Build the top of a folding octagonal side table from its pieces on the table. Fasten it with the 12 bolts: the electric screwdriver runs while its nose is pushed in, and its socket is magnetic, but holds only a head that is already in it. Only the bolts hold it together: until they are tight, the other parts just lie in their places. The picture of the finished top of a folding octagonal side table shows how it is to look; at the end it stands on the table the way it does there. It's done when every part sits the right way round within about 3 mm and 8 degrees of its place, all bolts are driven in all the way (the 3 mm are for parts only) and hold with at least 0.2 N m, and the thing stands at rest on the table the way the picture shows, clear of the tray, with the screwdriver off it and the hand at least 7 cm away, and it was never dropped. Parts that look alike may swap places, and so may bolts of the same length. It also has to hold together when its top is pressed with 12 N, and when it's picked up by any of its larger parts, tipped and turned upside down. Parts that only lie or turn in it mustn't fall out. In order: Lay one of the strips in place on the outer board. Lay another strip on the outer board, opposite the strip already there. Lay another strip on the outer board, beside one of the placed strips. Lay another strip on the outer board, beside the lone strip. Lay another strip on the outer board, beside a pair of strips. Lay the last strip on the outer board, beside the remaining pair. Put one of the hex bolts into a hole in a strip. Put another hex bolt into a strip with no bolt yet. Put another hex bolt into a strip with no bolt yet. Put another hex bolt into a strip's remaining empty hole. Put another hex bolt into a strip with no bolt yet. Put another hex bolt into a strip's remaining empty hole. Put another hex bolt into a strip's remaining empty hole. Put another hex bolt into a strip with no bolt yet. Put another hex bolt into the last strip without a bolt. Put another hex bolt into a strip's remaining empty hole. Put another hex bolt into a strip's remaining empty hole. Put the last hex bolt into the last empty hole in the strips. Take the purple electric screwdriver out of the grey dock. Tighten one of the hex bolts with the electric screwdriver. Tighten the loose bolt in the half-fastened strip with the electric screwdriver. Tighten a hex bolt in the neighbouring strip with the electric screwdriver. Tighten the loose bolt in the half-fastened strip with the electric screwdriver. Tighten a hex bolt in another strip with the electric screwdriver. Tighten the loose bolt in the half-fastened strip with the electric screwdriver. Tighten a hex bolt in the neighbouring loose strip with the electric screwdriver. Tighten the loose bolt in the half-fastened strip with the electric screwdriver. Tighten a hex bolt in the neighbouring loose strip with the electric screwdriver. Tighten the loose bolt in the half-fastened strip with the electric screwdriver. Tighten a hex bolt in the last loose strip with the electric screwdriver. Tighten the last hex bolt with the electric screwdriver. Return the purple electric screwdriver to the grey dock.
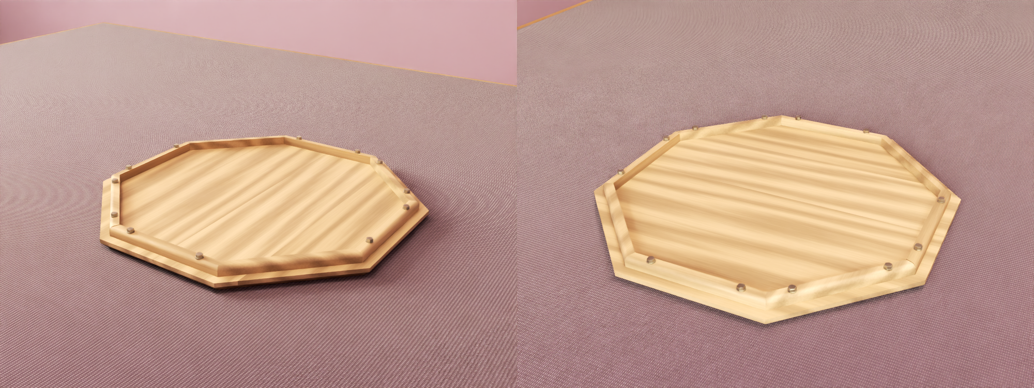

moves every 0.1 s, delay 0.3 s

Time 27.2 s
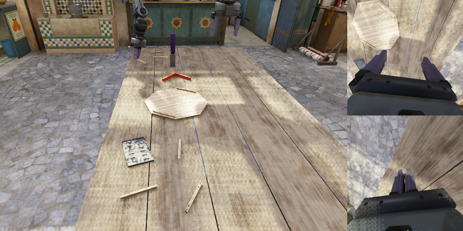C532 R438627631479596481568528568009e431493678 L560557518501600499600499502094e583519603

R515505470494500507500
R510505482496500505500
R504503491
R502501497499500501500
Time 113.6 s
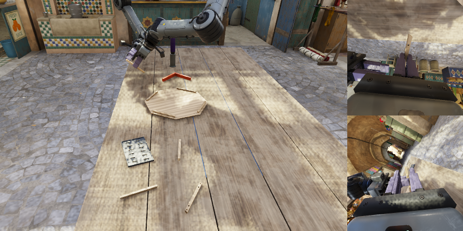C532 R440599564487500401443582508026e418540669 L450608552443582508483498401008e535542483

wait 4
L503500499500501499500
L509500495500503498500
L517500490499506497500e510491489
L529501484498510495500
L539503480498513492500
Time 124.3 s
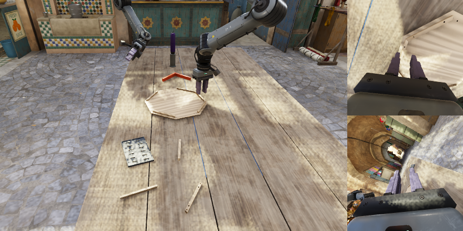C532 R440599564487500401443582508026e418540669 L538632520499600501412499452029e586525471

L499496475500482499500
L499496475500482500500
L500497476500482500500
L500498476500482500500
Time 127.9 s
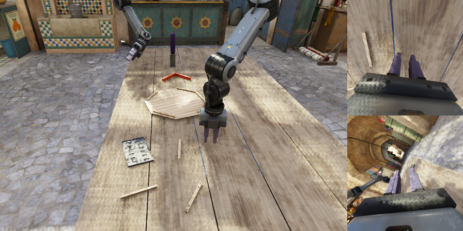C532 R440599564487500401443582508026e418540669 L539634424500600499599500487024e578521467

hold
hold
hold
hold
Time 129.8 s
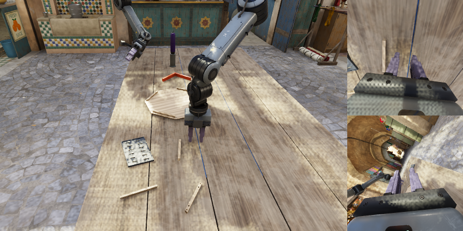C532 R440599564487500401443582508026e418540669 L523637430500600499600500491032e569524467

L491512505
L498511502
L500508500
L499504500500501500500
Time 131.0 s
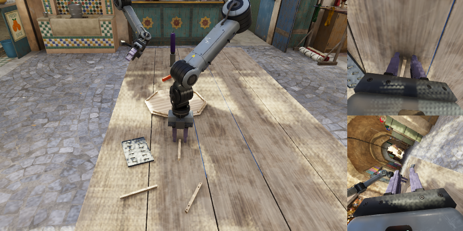C532 R440599564487500401443582508026e418540669 L510644437500600499600500491032e558530470

hold
hold
hold
hold
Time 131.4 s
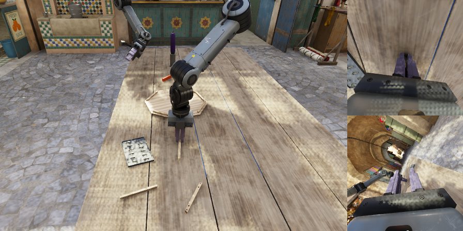C532 R440599564487500401443582508026e418540669 L510644437500600499600500491009e558530470

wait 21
L500497500
L500492500e504493496
L499487501500501500500
L497483502500503501500
L493483504499507503500
L490486507498512505500
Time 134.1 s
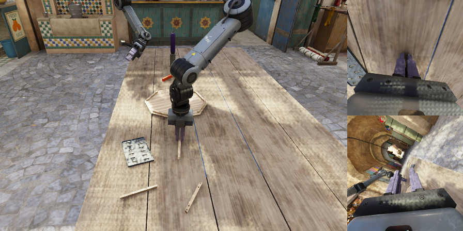C532 R440599564487500401443582508026e418540669 L510642437500600499600500490009e559529469

L487490509498515506500
L485492510498516506500
L484492510497517506500
L484492510496517507500
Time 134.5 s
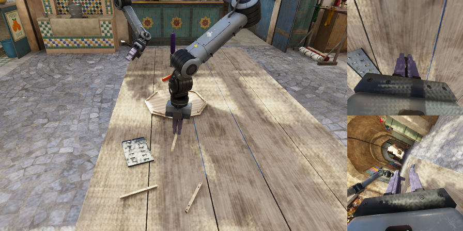C532 R440599564487500401443582508026e418540669 L507635440494600497597505477009e564525467

L484493510496517507500e507494498
L484493510496517506500
L484493509496517506500
L485493510495516507500
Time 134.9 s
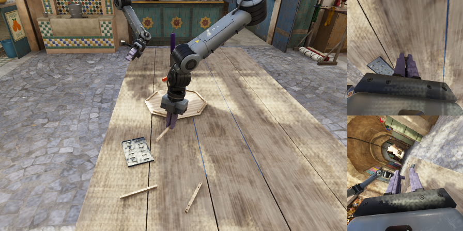C532 R440599564487500401443582508026e418540669 L500632444484599495587512452009e568523466

L485493511495516507500
L485494511495516506500
L484493510494517506500
L484493509493517507500
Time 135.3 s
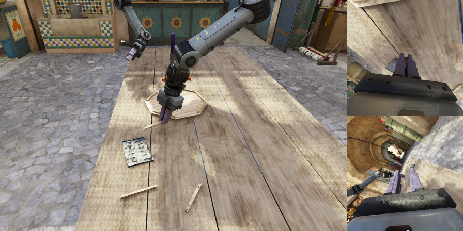C532 R440599564487500401443582508026e418540669 L492628448473596494570515430009e571521466

L484494510493516507500e501497499
R500500500500500500510 L485495511494516506500
R499500499500500498500 L484494510493516506500
R499500497501500495500 L484494511492515506500
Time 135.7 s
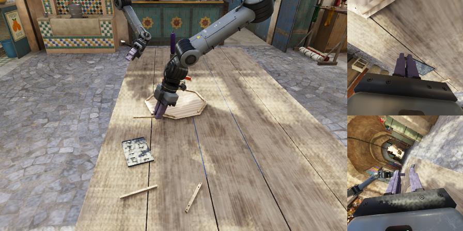C532 R440599564487500401443582508026e418540669 L485626452462592493548513413009e573521466

R499500496502499491500 L485494511492515506500
R498499494502499487500 L485495510492516507500
R497499492502499484500 L485494510492515507500
R498500492503499482500 L486494510492515506500
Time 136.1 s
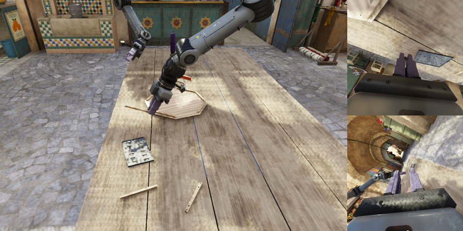C532 R439599563487502401447585509034e418539669 L478623456452588493525506403009e573520466

R498499492504499482500 L486494511491515506500
R497499492504499482500 L485493511490514507500e497499499
R497499492504500482500 L485493510490514507500
R498499492504500482500 L484493509490514507500
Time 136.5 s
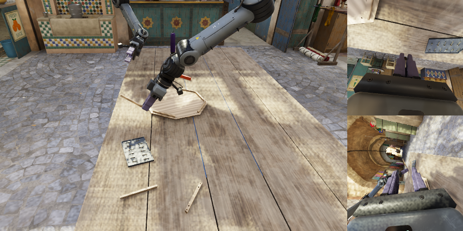C532 R439599560490509401470595512036e415537669 L471620461442582495501494400009e573520466

R498500492504500482500 L485494509490514507500
R497499491505500482500 L485494511490514507500
R497499491506501483500 L485494510490513507500
R497499492506501483500 L485494510489513507500
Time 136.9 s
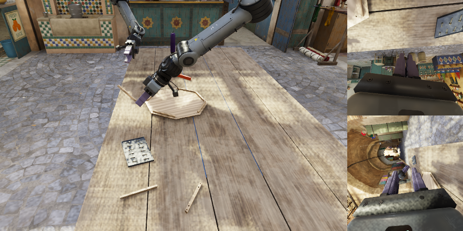C532 R438599556494517402498598517036e411533669 L464617465433574496481478404009e571520466

R497499491505501483500 L486495511489513507500
R497499491506502483500 L486495511489513507500
R497500491507502483500 L486495511488512507500e491502500
R496499490507503483500 L486494511488512508500
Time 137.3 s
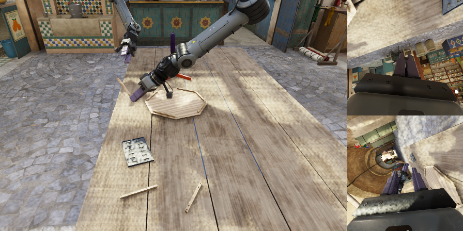C532 R436599552498526404524594525036e408530668 L457614470425566499465460416009e569522466

R496499490507503484500 L485493511488511508500
R497499490507503484500 L486493511488511508500
R496500491508504484500 L486494511488511508500
R497499491509505484500 L486494510487511508500
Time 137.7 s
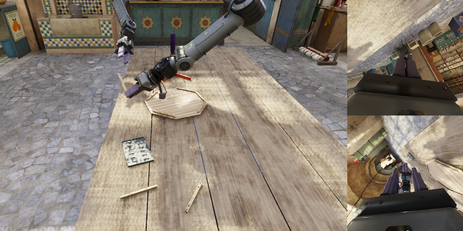C532 R435599548502536407549581533036e404527667 L450612475418558503456441432009e565523466

R497499490509506485500 L485494511487511508500
R496500490509506486500 L486494511487510508500e486503502
R496499490509507486500 L486495511487510509500
R495498490509508486500 L485494510487509509500
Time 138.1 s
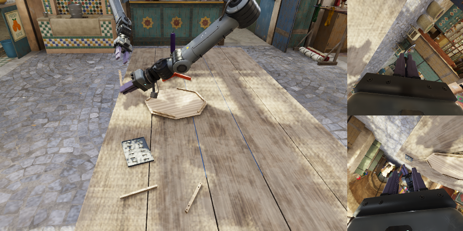C532 R433598543506546412569562537036e402525665 L444608480413548507454424454009e561525467

R495499489509508486500 L486495510487509509500
R496499489510509487500 L486495510487509509500
R495499489510510489500 L486495510486508509500
R495498489510511489500 L486494511486508509500
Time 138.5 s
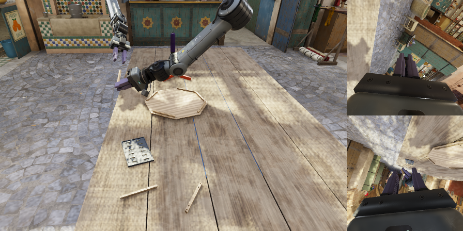C532 R431598539507557418585540535036e400524662 L437606485408538512460411477009e555527468

R494498489510512490500 L486494511486508510500
R494499488509513491500 L486494510486507510500
R494499487508514492500e495511480 L487495511487507510500e483506507
R494499488508515493500 L487496511487506510500
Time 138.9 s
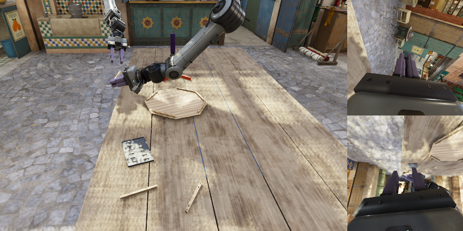C532 R429598534506567426595519525036e398527657 L431603490406528517472404502009e550530471

R493498488508516494500 L486495510486506511500
R494498488507516495500 L487496510486506511500
R494498488506516496500 L487495510486505510500
R493498487505517497500 L486495511486505510500
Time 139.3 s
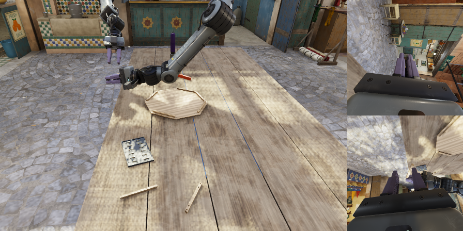C532 R426597529498576435600506504036e396532648 L425601495404517522489404525009e543533474

R492502486503515498500 L487496511487504511500
R493508485502512499500 L488497510488504511500
R495510488501508500500 L492498509490503508500
R497509491 L495498505493501505500
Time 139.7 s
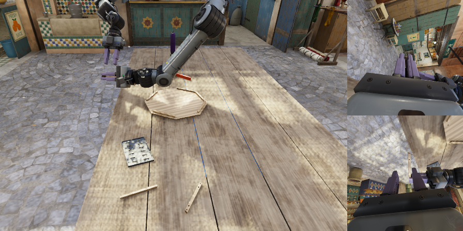C532 R423597523487581443598501480036e397538637 L419599500404507528507412546009e536538479

R498507495500501500500 L497499503497501503500
R500504498 L498500501499501501500
hold
R500501500
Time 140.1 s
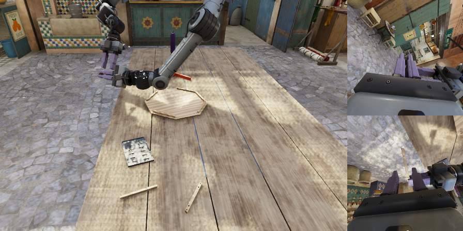C532 R420601519482582445595501470036e400543630 L416598504405500531518420557009e531541484

hold
hold
hold
L500500500
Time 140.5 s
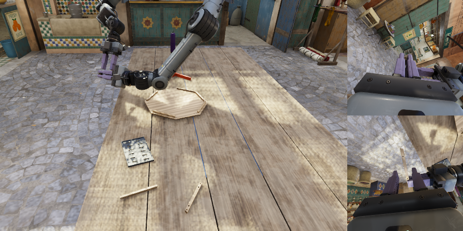C532 R420602518482582445595501470036e400544630 L416598504405500531519420557009e531542485

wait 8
R500500499
R500503498
R499506495501500500500
R498510493
R497512490
R498512491500501499500
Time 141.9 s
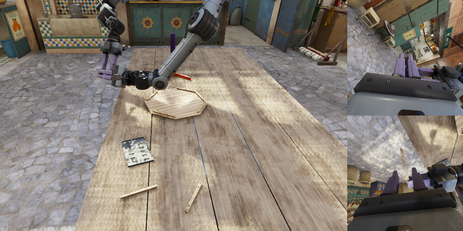C532 R420602518482582445595501470036e400544630 L416598504405500531519420557009e531542485

R498509493
R499506496
R500504497
hold
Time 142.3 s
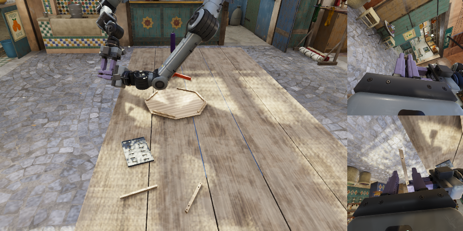C532 R419607514482582446595500469036e402546627 L416598504405500531519420557009e531542485

hold
R500500500500500500464
hold
hold
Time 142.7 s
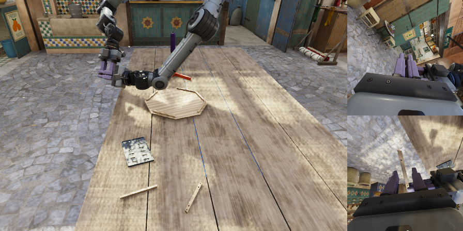C532 R419609513483582446595500469036e402547626 L416598504405500531519420557009e531542485

hold
hold
R500500500
hold
hold
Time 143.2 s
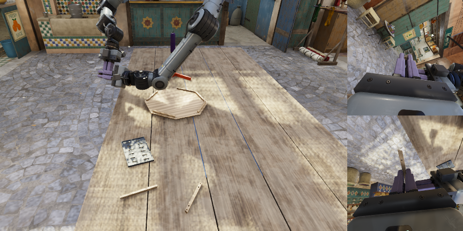C532 R419609513482583446595500469008e402547626 L416598504405500531519420557009e531542485

hold
hold
hold
hold
L500500500500500501517
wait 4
L504500499
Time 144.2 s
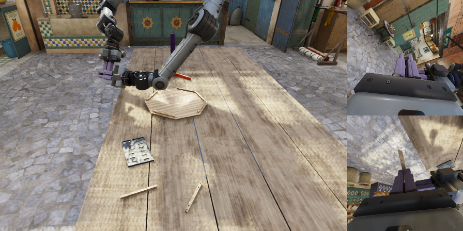C532 R419609513482583446595500469008e402547626 L416598504405499531519420557015e531542485

L509500497
L516500494
L522500493
L520500494
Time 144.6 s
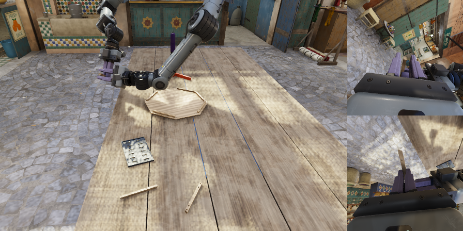C532 R419609513483583446595500469008e402547626 L416598504405499531520420557026e531542485

L515500496
L508500498
hold
hold
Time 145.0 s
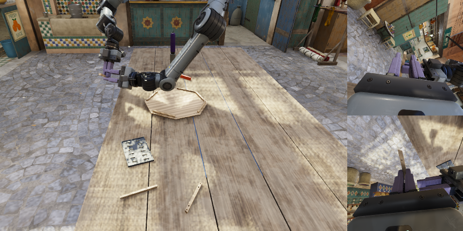C532 R419609513483582446595500469008e402547626 L425598501405499531519420557026e537541481

hold
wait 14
L501500499499500499500
L503501498498498498500
L507502494496496497500e511495493
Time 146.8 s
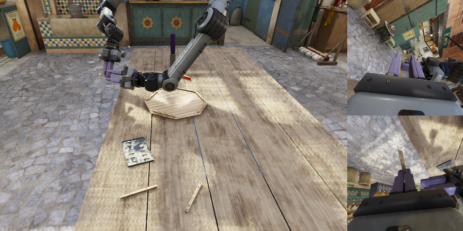C532 R419609513483583446595500469008e402547626 L427598500405499531520420557026e539540480

L513504491494493495500
L518505487492491492500e524488485
L521506484491490490500e529487485
R501500500 L523506483491490489500
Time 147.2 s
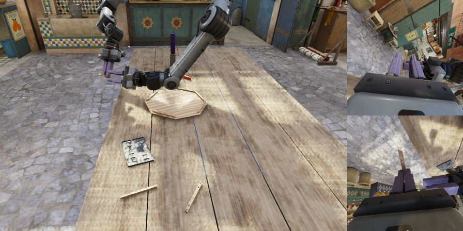C532 R419609513483583446595500469008e402547626 L429598499404504527514422561026e541538478

R507501504502503499500 L523505485492490489500
R515504508503506498500 L523506485493489488500
R527507513505509496500e513514494 L525507484494489487500
R537510517507512494500 L526507484495489487500
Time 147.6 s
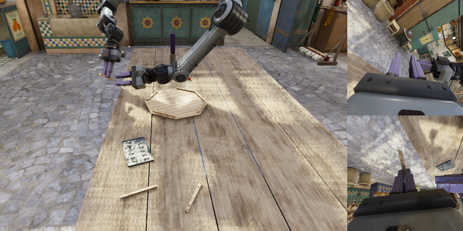C532 R419609513482583447595500469008e402547626 L438601492403521510492431572026e552532472

R541513518507514493500 L525506483495489487500
R543516520508515493500 L525506484496489486500
R543517521508515493500 L525506485498489486500
R543517521508515493500 L526507485499489486500
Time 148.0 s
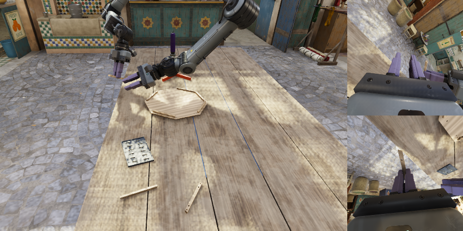C532 R432613519481588456589496454008e409553623 L449604485409540491467441574026e560526467

R543517521508516493500 L526507485500489486500
R544517521508516493500 L527507486500489486500
R544518522508515493500 L527506486501489486500
R545519523508515492500 L527505485503489486500
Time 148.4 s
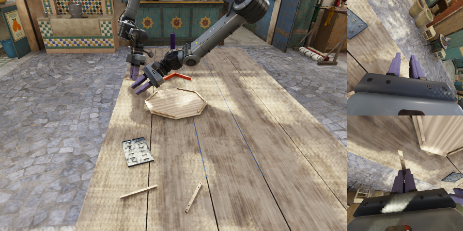C532 R452620529483594471575493434008e431567623 L460607478422558475443453568026e567521465

R545520522508515492500e529504504 L526506486504489486500
R543520521507514493500 L525507487505489487500
R541520520507514493500 L524506488505490488500
R537519519506513493500 L523505490505491488500e497495498
